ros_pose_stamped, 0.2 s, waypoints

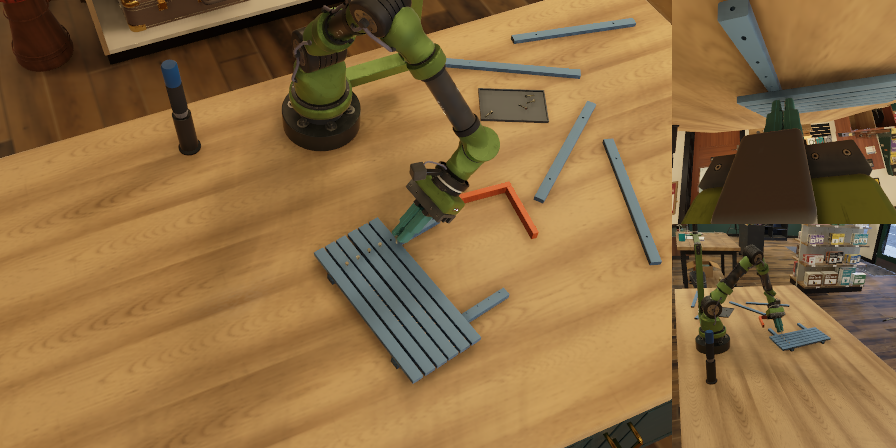R 365 19 49, 10 -67 -73, 98 19 -3, 6. Camera 1026 -385 1171, -53 22 -82, 38 92 -1
pose: {position: {x: 0.3645, y: 0.0189, z: 0.0491}, orientation: {x: 0.587, y: 0.722, z: -0.245, w: 0.272}}
gripper: {position: 0.0062}

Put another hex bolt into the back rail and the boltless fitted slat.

pose: {position: {x: 0.3543, y: 0.0146, z: 0.0471}, orientation: {x: 0.584, y: 0.726, z: -0.252, w: 0.261}}
gripper: {position: 0.0067}
